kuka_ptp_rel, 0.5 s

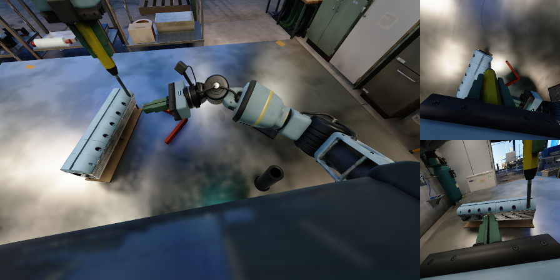R joints 90 19 -65 89 -65 37 -57, 532 120 897, 0 99 -17, 100 0 0, 2. L joints 140 21 -95 52 102 -101 31, 657 213 1004, 0 -2 -100, 0 -100 2, 30. Torso joints 319. Base. Camera 208 -12 1204, 51 -9 -85, -17 -99 0

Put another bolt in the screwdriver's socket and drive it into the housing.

R: PTP_REL {A1 -0.02, A2 0.12, A3 -0.03, A4 0.23, A5 -0.06, A6 -0.10, A7 0.09}
R: GRIP(0.0)
L: PTP_REL {A1 2.23, A2 -1.58, A3 1.22, A4 -3.08, A5 0.16, A6 -3.22, A7 -1.01}
L: GRIP(0.3)
